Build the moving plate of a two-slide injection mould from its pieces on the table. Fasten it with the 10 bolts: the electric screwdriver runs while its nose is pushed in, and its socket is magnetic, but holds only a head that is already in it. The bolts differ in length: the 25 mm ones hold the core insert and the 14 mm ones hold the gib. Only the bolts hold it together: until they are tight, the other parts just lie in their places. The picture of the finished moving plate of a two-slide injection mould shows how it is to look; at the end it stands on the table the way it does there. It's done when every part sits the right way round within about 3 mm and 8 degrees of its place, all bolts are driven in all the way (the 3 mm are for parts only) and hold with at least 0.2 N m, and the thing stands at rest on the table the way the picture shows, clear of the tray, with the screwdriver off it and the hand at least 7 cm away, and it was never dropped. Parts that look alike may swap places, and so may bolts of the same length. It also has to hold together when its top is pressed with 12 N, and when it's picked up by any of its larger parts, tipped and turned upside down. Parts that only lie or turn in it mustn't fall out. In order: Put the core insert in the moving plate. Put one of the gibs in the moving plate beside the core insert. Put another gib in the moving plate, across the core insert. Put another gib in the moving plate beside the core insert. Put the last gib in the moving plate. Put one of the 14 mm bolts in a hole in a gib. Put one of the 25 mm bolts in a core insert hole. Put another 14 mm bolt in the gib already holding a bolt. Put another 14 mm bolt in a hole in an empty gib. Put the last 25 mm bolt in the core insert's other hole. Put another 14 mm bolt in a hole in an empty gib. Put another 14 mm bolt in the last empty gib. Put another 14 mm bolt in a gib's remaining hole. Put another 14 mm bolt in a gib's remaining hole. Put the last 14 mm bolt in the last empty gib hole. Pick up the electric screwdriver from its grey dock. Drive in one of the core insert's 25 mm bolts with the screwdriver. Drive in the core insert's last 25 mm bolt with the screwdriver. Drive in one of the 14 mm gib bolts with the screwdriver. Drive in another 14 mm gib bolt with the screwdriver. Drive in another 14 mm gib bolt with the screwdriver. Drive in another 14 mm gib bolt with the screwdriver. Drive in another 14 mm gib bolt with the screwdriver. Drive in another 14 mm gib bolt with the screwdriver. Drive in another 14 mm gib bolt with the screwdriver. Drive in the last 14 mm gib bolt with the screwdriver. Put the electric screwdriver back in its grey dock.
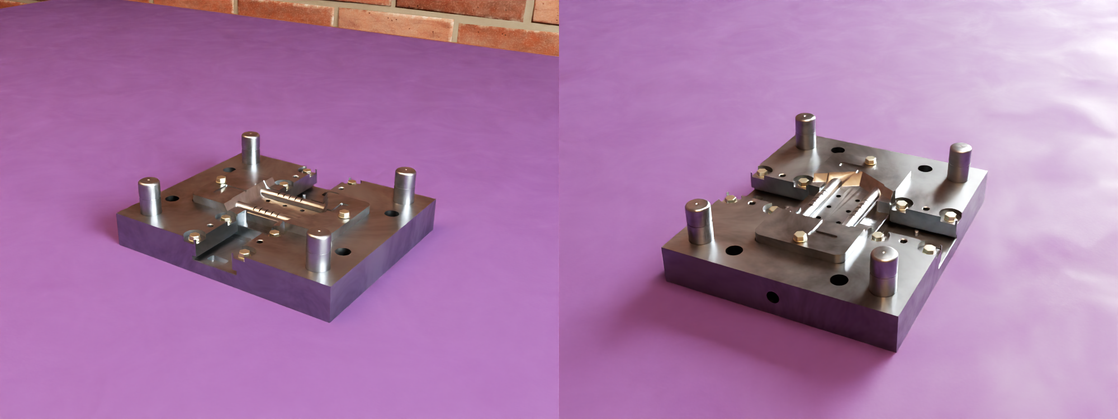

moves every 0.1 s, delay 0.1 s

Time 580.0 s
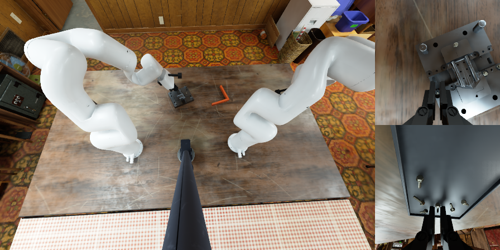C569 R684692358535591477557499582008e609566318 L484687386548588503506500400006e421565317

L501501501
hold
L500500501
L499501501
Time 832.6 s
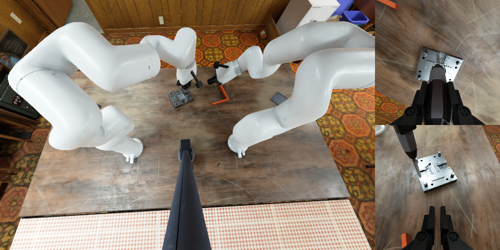C569 R541662381423564497496500600008e585557300 L503649364500600503428502431029e444561277

hold
hold
hold
hold
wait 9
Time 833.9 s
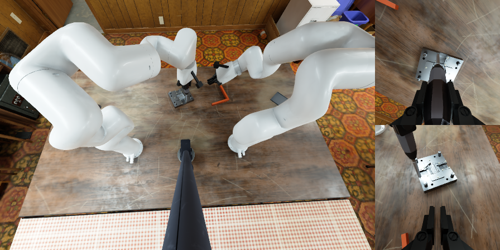C569 R541662381423564497496500600008e585557300 L503649364500600503428502431029e444561277

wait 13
L500500500
L499501500
L499501500
L500501501
L500502500
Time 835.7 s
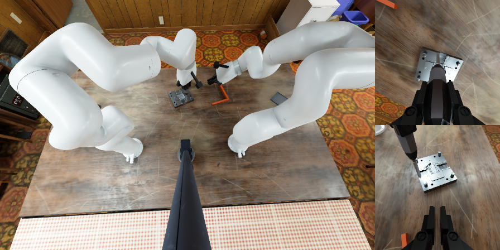C569 R541662381423564497496500600008e585557300 L503650364500600503428502431029e444561277

L500502500
L500503499
L499504499
L499506499
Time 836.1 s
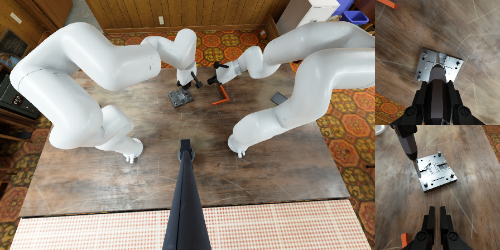C569 R541662381423564497496500600008e585557300 L503650364500600503428502431029e444561277

L499506499
L499506499
L498507499
L498507499501500501500
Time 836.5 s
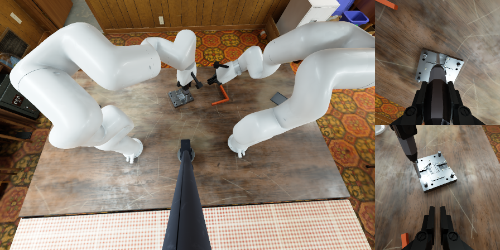C569 R541662381423564497496500600008e585557300 L503651364500600502427502431029e444561278

L497507500
hold
L499506499
hold
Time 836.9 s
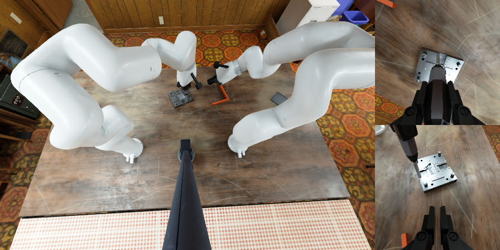C569 R541662381423564497496500600008e585557300 L503651364500600503428502431029e445561278

L499506499
hold
hold
L499506499
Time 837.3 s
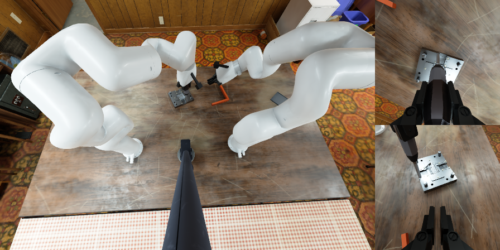C569 R541662381423564497496500600008e585557300 L503652364499600503427502431029e445561278

hold
hold
hold
L499506498
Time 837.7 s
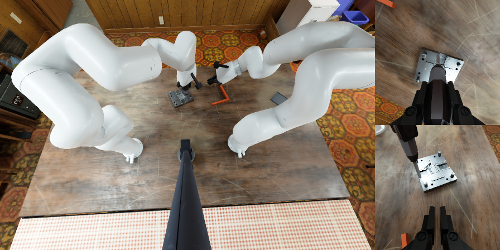C569 R541662381423564497496500600008e585557300 L503652364499600503428502431029e445561278

hold
hold
L499506499
hold
